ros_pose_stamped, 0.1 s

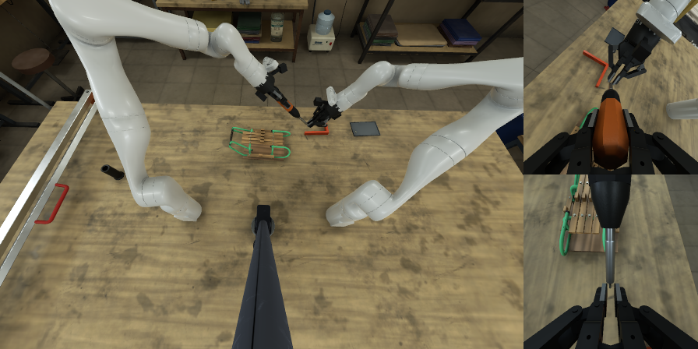R 480 -222 133, 0 56 -83, 100 0 0, 10. L 481 -71 252, -2 -68 -73, -84 -38 38, 33. Camera -101 2 803, 41 1 -91, 3 -100 0
right_pose: {position: {x: 0.4800, y: -0.2222, z: 0.1334}, orientation: {x: -0.677, y: -0.675, z: -0.209, w: 0.208}}
right_gripper: {position: 0.0100}
left_pose: {position: {x: 0.4809, y: -0.0708, z: 0.2518}, orientation: {x: 0.815, y: -0.449, z: 0.168, w: 0.326}}
left_gripper: {position: 0.0330}

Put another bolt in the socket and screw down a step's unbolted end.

right_pose: {position: {x: 0.4802, y: -0.2262, z: 0.1294}, orientation: {x: -0.677, y: -0.675, z: -0.209, w: 0.208}}
left_pose: {position: {x: 0.4797, y: -0.0669, z: 0.2588}, orientation: {x: 0.815, y: -0.449, z: 0.168, w: 0.326}}
left_gripper: {position: 0.0232}
